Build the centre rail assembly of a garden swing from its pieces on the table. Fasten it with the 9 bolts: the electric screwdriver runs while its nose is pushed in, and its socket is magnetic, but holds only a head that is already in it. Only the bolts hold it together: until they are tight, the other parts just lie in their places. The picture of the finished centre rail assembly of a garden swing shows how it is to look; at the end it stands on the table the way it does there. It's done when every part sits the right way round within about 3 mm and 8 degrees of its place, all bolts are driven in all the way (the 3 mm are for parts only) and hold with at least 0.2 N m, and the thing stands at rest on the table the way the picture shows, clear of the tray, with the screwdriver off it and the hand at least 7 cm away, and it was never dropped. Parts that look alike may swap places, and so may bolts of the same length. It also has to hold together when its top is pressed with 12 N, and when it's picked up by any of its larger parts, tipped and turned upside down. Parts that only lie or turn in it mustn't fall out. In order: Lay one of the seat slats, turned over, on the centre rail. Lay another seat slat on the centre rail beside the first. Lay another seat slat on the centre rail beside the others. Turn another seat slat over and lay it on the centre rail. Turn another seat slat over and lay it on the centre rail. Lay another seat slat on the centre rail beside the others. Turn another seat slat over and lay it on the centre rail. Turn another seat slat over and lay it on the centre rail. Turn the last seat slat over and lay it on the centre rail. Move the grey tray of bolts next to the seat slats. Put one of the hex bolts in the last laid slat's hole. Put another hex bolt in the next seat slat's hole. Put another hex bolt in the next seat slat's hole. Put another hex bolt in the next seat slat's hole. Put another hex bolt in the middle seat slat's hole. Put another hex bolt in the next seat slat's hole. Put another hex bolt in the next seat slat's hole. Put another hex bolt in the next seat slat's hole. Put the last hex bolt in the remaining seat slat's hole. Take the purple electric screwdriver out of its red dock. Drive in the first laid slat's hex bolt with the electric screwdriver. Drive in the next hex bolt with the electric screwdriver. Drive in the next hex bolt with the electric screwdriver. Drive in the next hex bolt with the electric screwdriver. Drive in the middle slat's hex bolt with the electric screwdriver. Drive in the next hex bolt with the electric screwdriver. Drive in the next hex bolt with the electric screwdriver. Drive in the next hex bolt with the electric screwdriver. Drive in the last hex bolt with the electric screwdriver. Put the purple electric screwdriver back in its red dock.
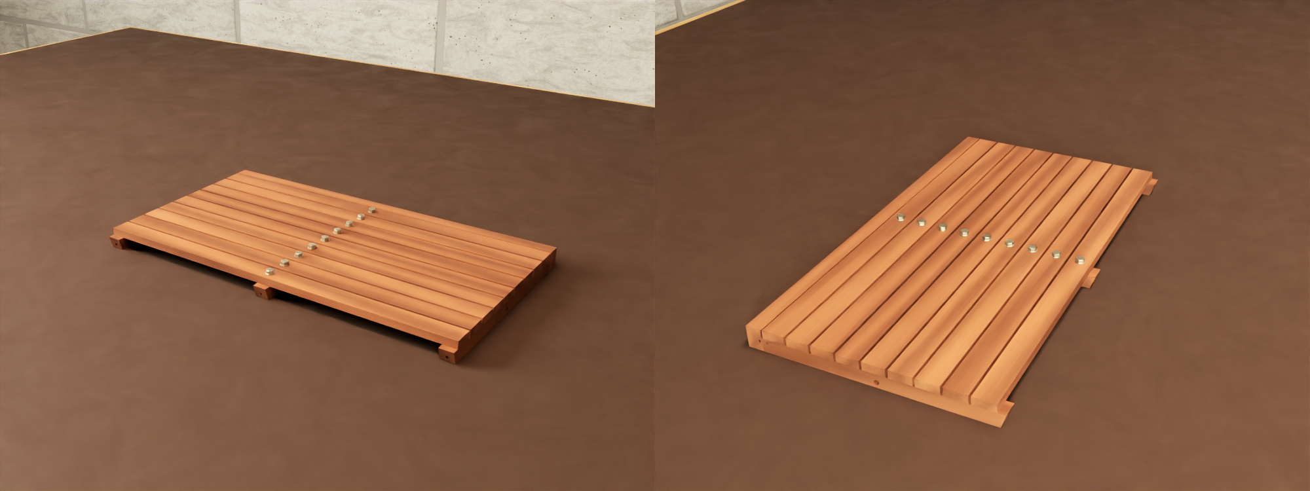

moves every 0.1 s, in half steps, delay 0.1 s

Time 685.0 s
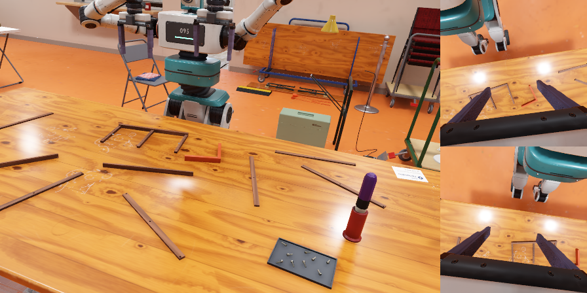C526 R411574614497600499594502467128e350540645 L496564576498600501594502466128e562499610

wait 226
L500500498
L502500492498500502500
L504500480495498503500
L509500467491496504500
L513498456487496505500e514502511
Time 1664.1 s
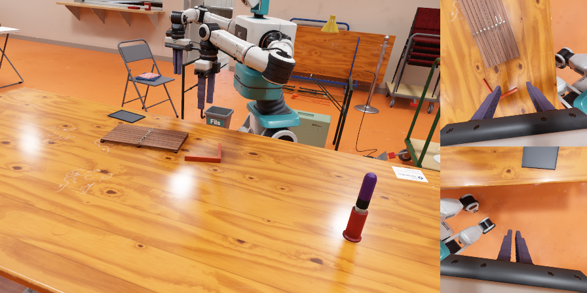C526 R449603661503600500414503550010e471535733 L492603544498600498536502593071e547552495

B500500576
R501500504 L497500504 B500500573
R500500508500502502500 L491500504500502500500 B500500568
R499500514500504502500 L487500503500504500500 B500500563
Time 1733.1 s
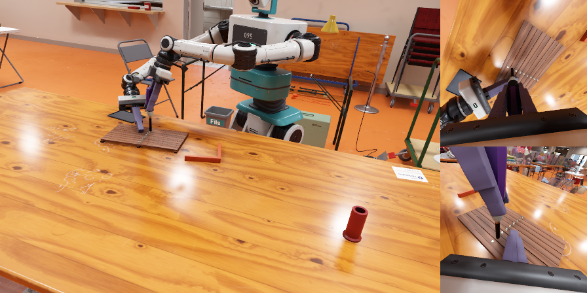C526 R425637551537554425410500456000e440580665 L432616557468594487542502409027e523553538

L500512500
hold
L500512498
L500512498
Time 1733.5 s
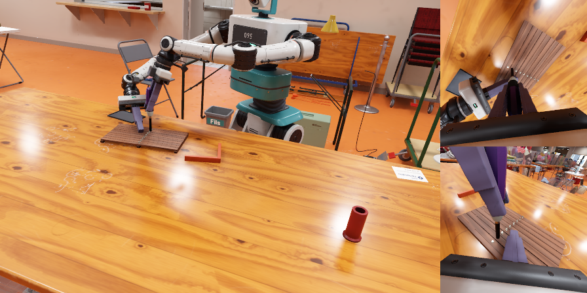C526 R425637551537554425410500456000e440580665 L432616557468594487542502409027e523553538

L500512500
L500512500
hold
hold
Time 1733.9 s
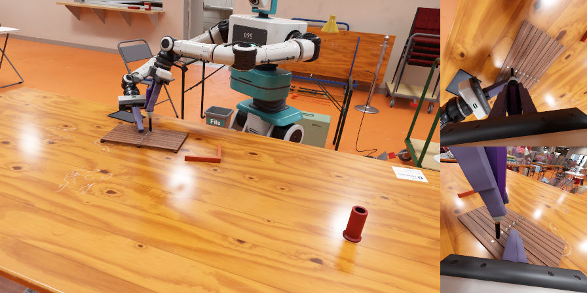C526 R425637551537554425410500456000e440580665 L432616557468594487543502410027e523553538

L500512500
hold
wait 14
L500510500
L500504500
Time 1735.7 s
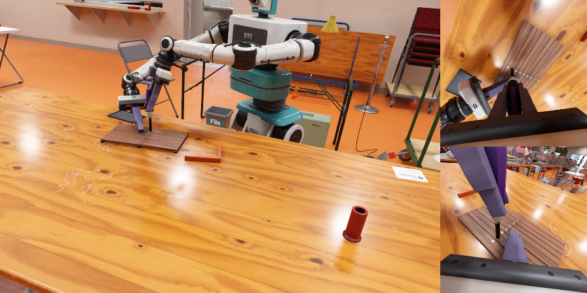C526 R425637551537554425410500456000e440580665 L432616557468594487542502409027e523553538

L500496500
L500488498
L499480496e500498498
Re498498498 L498470491
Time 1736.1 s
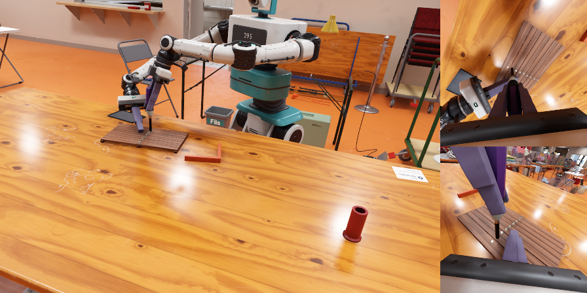C526 R425637551538554425410500456000e440580665 L432615557468594488542502409027e523553538

L498472489
L497476483
L497484483
L496486489
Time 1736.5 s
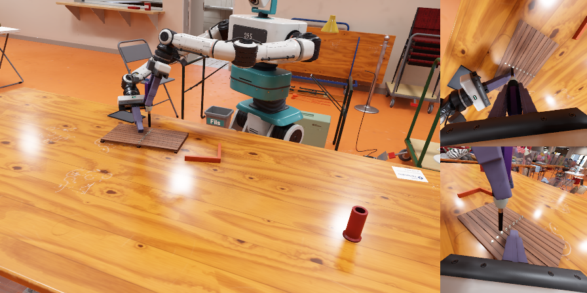C526 R425637551537554425410500456000e440579665 L432609554468594487542502409027e523550538

L497490493
hold
hold
L498500500
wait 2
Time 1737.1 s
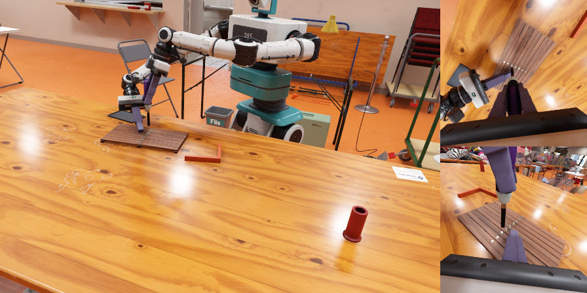C526 R425637551537554425410500456000e440579665 L431608552468594487542502409027e523549538

hold
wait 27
L500504500
L500508500
L502510500
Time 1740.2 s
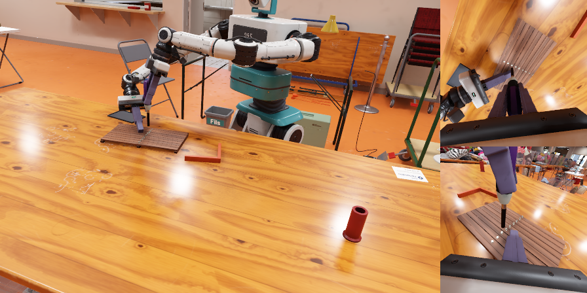C526 R425637551537554425410500456000e440579665 L431608552468594487542502409027e523549538

L502510500
L502510500
L500508500
L502508500
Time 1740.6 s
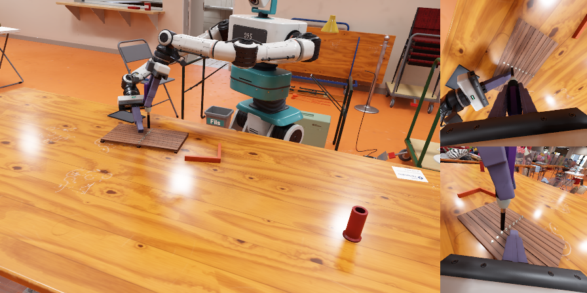C526 R425637551537554425410500456000e440579665 L432611553468594487542502409027e523551537

L502510500
L502510498
L502508498
L500506500
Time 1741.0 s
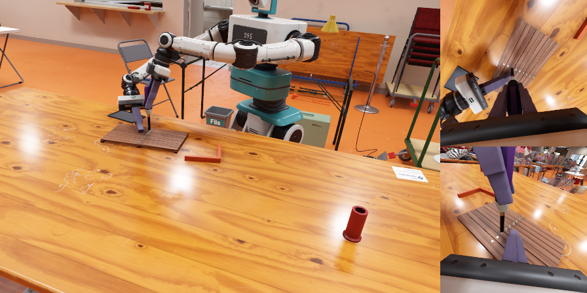C526 R425637551537554425410500456000e440579665 L432613552468594487542502409027e523552537

L500504500
L500504500
L498504500
hold
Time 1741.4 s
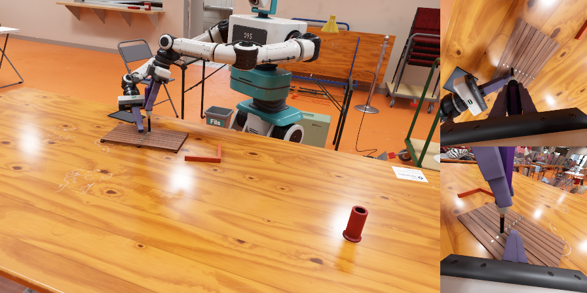C526 R425637551537554425410500456000e440579665 L432614552468594487542502409027e524553537

L498502500500500498500
L500504500
L500506500
L500510500
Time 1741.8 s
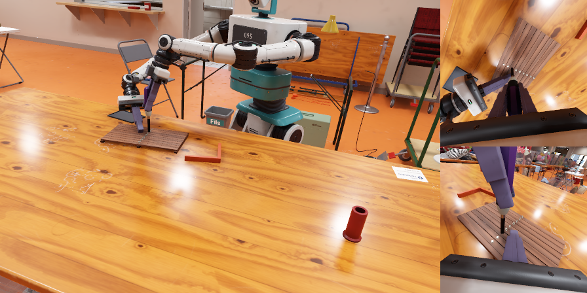C526 R425637551537554425410500456000e440579665 L432614552469594487542502409027e523552537

L500512500
L500512500
L500512500
L500512500
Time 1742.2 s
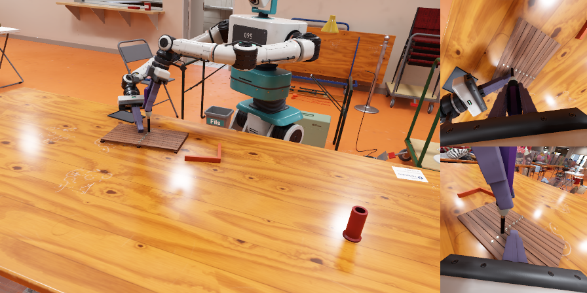C526 R425637551537554425410500456000e440579665 L432615552468594487542502409027e523553537

L500512500
hold
L500512500
hold
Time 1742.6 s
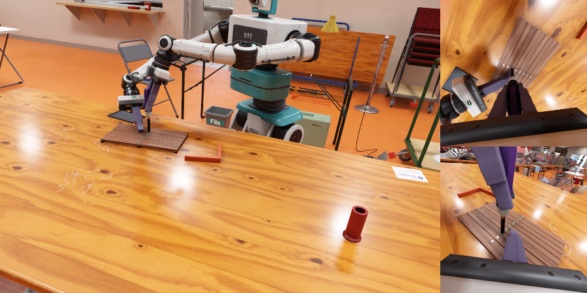C526 R425637551537554425410500456000e440579665 L432615552468594487542502409027e523553538

L500512500
hold
hold
L500512500
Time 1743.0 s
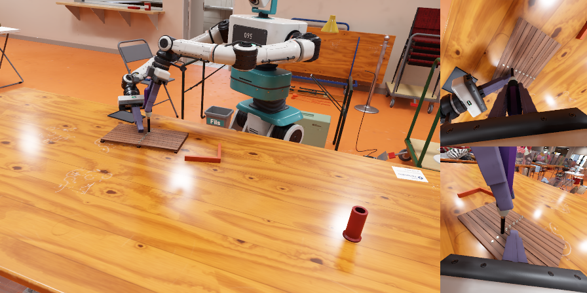C526 R425637551537554425410500456000e440579665 L432615552468594487542502409027e523553538

hold
hold
hold
hold
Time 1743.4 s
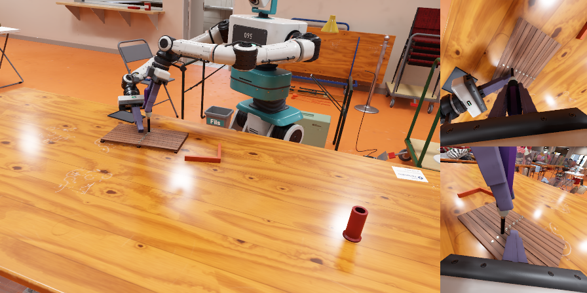C526 R425637551537554425410500456000e440579665 L432616552468594487542502409027e523553538

hold
hold
hold
L500512500
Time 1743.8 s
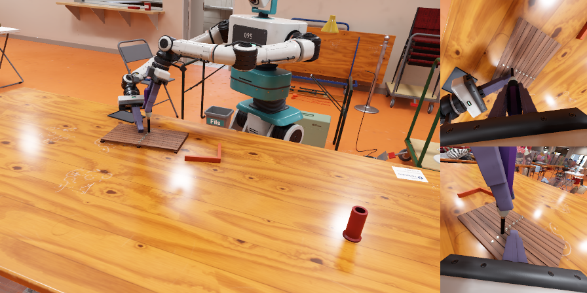C526 R425637551537554425410500456000e440579665 L432616552468594487542502409027e523553538

hold
hold
hold
hold
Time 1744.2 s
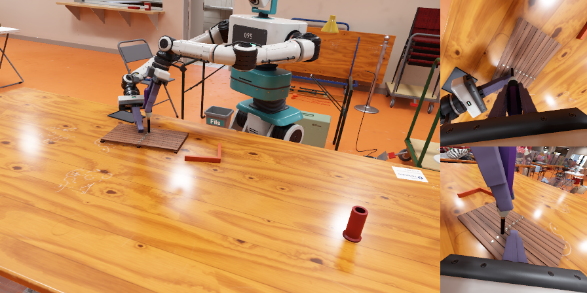C526 R425637551537554425410500456000e440579665 L432616552468594487542502409027e523553538

hold
hold
L500512500
hold
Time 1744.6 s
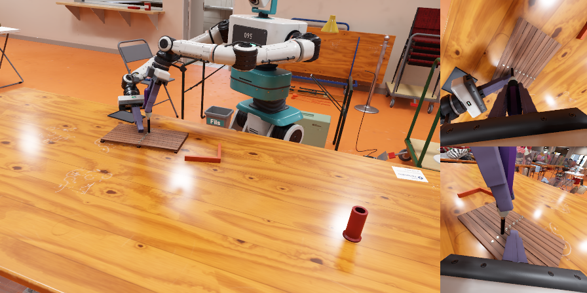C526 R425637551537554425410500456000e440579665 L432616552468594487542502409027e523553538

hold
hold
hold
L500512500
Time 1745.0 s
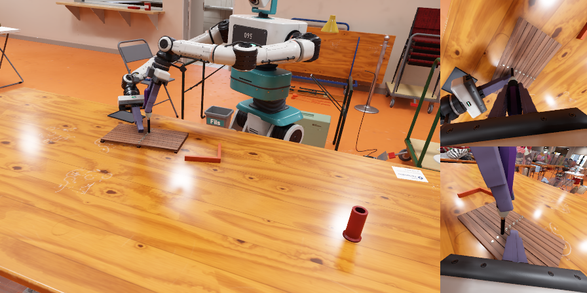C526 R425637551537554425410500456000e440579665 L432616552468594487542502409027e523553538

hold
hold
hold
hold
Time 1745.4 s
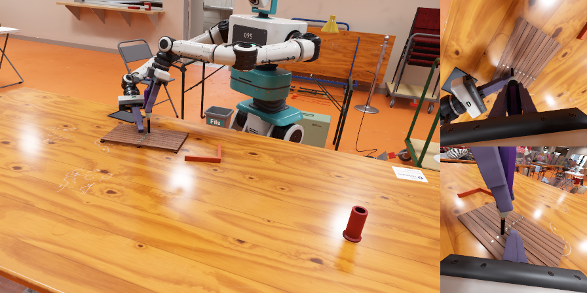C526 R425637551537554425410500456000e440579665 L432616552468594487542502409027e523553538

hold
hold
hold
hold
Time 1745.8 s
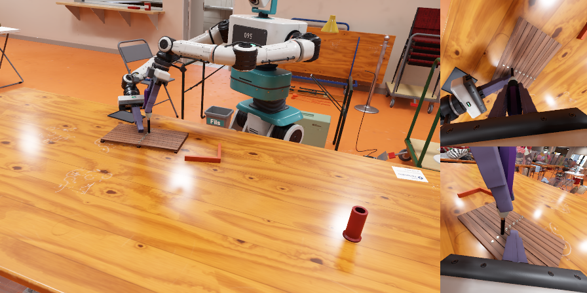C526 R425637551537554425410500456000e440579665 L432616552468594487542502409027e523553538

L500512500
hold
hold
hold
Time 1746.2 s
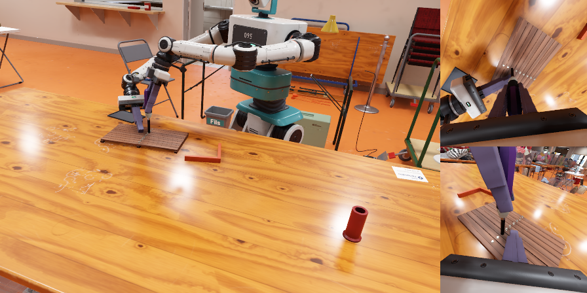C526 R425637551537554425410500456000e440579665 L432616552468594487543502410027e523553538

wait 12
L500510500
L500504500
L500496498
L500490498
L501482496
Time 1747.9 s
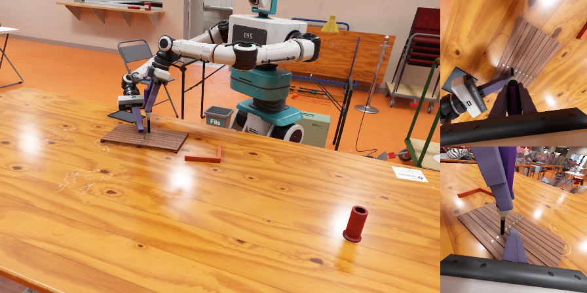C526 R425637551537554425410500456000e440579665 L432616552468594488542502409027e523553537

L500472492
L497472487
L495478487
L495480487
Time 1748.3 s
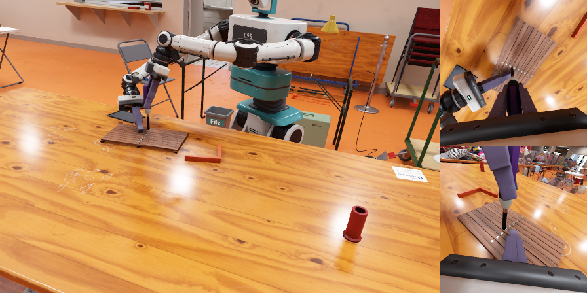C526 R425637551537554425410500456000e440579665 L431611550469594488542502409027e523551537

L497484487
L498490491
hold
hold
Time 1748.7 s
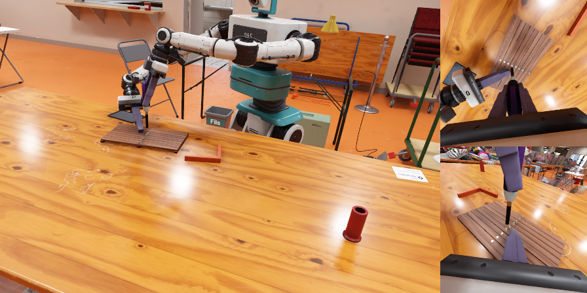C526 R425637551537554425410500456000e440579665 L431608548469594488542502409027e523549537

hold
hold
hold
hold
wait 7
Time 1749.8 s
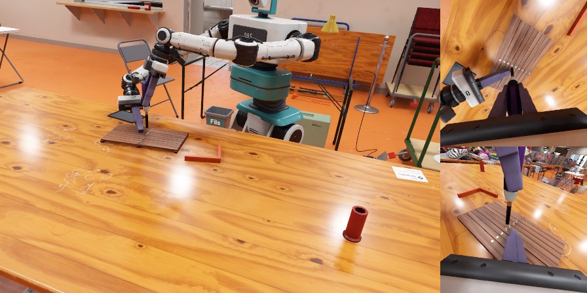C526 R425637551537554425410500456000e440579665 L431608548469594488542502409027e523549537

hold
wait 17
L500500500
L500504500
L500508500
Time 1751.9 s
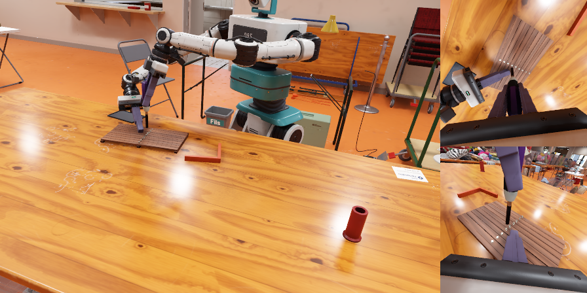C526 R425637551537554425410500456000e440579665 L431608548469594488542502409027e523549537

L500508498
L500508498
L502510500
L502510502
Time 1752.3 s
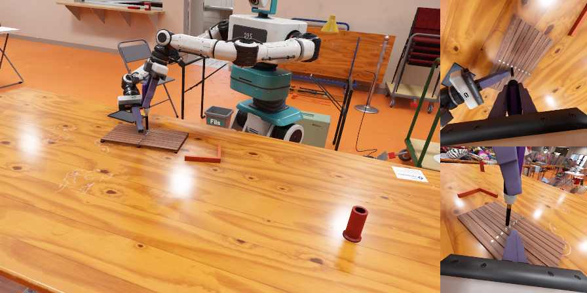C526 R425637551537554425410500456000e440579665 L431610548469594488542502409027e523550537

L502510500
L502510500
L500510498
L500508498
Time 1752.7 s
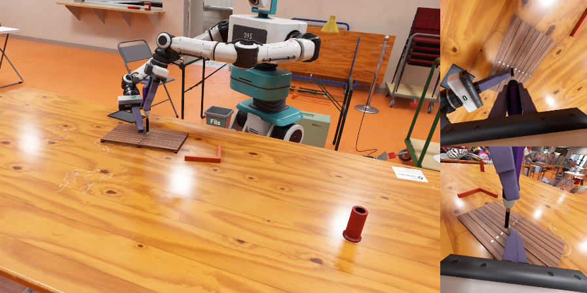C526 R425637551537554425410500456000e440579665 L431613548469594488542502409027e524551536

L500506500
hold
L500502502
hold
